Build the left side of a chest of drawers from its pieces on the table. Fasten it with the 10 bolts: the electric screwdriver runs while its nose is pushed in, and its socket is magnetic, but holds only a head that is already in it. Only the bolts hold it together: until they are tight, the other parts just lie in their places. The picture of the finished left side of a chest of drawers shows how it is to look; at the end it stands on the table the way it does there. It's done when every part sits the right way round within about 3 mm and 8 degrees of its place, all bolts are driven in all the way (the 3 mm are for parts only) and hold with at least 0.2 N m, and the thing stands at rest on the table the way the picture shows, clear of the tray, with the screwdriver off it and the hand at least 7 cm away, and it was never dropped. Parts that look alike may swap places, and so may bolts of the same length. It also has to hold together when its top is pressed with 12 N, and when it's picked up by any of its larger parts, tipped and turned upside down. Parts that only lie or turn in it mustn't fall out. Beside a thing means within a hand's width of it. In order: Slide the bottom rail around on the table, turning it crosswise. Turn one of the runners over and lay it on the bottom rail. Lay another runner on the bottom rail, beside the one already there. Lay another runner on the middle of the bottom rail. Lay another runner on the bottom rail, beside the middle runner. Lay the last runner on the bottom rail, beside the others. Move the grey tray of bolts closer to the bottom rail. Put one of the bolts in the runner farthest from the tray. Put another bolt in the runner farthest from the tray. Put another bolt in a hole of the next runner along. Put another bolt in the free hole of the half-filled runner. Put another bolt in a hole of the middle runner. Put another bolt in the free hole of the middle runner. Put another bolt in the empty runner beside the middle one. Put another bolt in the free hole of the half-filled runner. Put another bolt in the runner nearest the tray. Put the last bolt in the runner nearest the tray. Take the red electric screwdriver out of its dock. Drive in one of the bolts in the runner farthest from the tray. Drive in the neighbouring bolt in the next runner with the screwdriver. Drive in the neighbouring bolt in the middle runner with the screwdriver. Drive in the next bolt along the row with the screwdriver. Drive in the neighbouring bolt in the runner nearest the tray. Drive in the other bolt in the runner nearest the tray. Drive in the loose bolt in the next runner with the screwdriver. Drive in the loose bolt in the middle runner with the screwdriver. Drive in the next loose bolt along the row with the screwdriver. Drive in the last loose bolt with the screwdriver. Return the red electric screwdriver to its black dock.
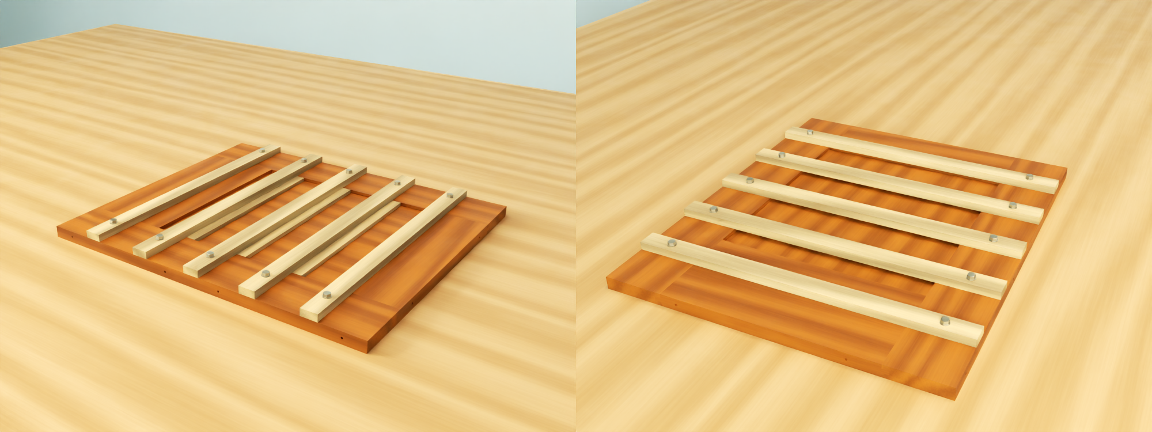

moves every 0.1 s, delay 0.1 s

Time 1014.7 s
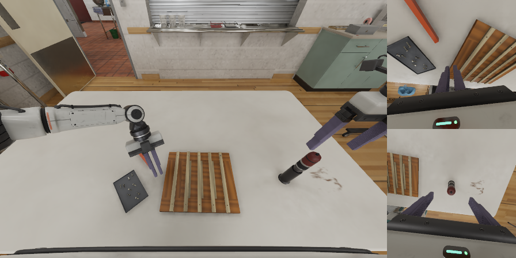C547 R601584307499600502600501499114e633541243 L458637308527586457587497550012e391549289 E500548

L473505492491477493500
L474504492493478492500
L473505492493478491500
L472505491493477491500
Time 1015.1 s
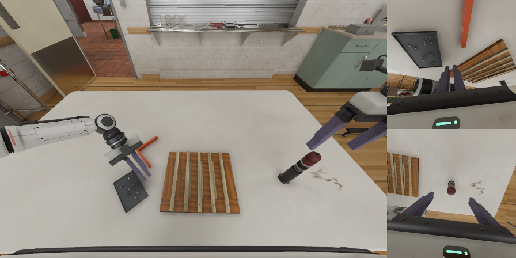C547 R601584307499600502600501499114e633541243 L446639304551576460564498577012e377553276 E500548

L473505493495478491500e479501467
L477504494496481492500
L483503496497486494500
L488503497498491496500
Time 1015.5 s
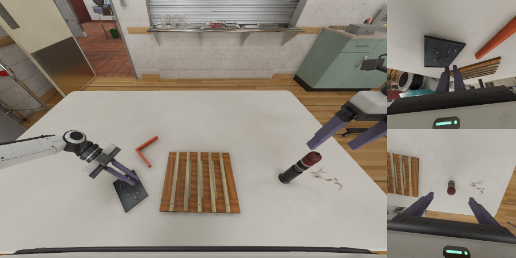C547 R601584307499600502600501499114e633541244 L434641300573564476533498594012e367554259 E500548

L494502498499496498500
hold
L500500500500500500500
hold
hold
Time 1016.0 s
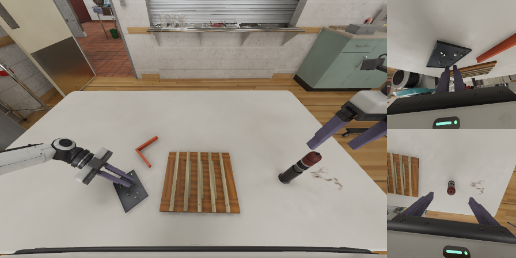C547 R601584307499600502600501499114e633541244 L431641300576562479527499596012e366554257 E500548

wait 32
L501501500
L501504500
L501507501
L501509502
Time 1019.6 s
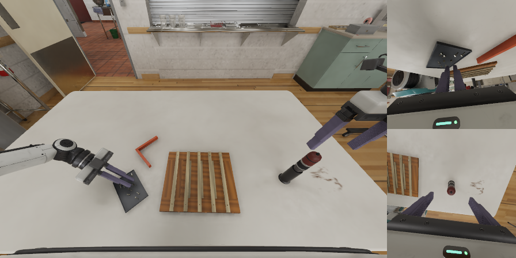C547 R601584307499600502600501499114e633541244 L432643300576562479527499596012e367555258 E500548

L501510502
L501509501
L501506500
L500503500
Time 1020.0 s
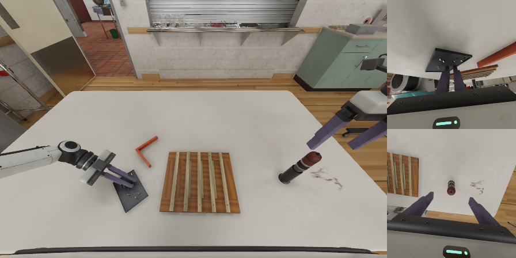C547 R601584307499600502600501499114e633541243 L432646300576562479527499596012e368557260 E500548

L500502500
hold
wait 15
L500500500500500500488
hold
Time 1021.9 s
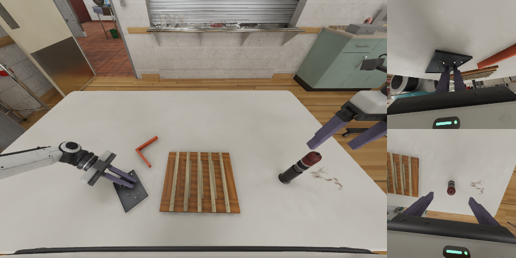C547 R601584307499600502600501499114e633541244 L432647300576562479527499596012e368557260 E500548

hold
hold
L500499500
L500496500
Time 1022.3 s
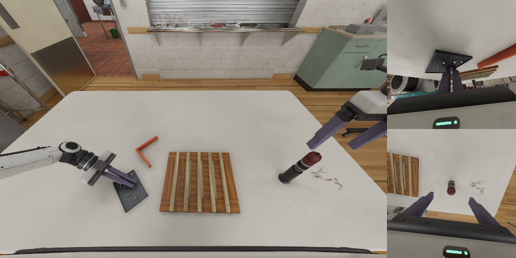C547 R601584307499600502600501499114e633541244 L432647300576562479527499596006e368557260 E500548

L500492500500501500500
L503488499501503501500
L508486498501507503500
L516487495502513506500
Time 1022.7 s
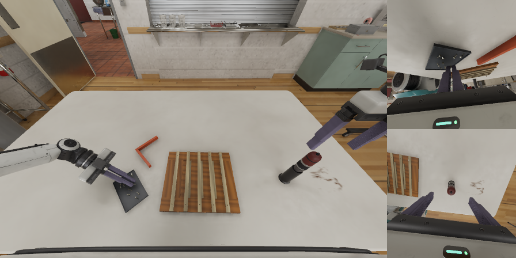C547 R601584307499600502600501499114e633541244 L434642300573564476532498595006e368555260 E500548

L523490494504518508500
L525493493505521509500e512492525
L525495493505522509500
L527495493506523509500
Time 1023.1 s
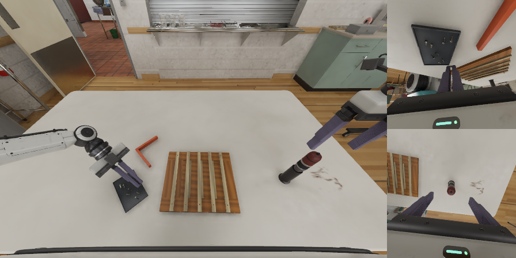C547 R601583307499600502600501499114e633541244 L443639298558573463556498583006e371552266 E500548

L528496492508523508500
L527496493509522507500
L525496493509522506500
L526496493509523506500
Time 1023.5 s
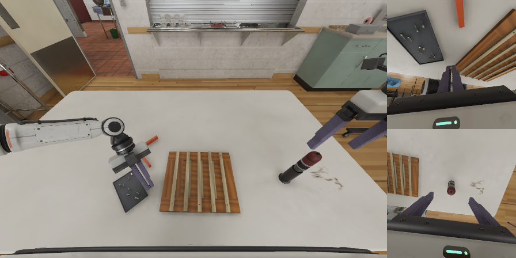C547 R601583307499600502600501499114e633541244 L455637295534584457581498559006e380550279 E500548

L527496493510523505500e532490528
Re500499499 L527496493511523504500
L527498493511524503500
L525499493511523502500e534492521
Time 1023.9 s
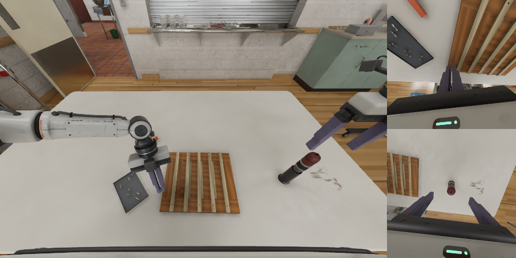C547 R601584307499600502600501499114e633540243 L466636292513592462596498527006e392547291 E500548

L525497494511522501500
L525498494511522500500
L526499494512523499500
L525499494511523498500
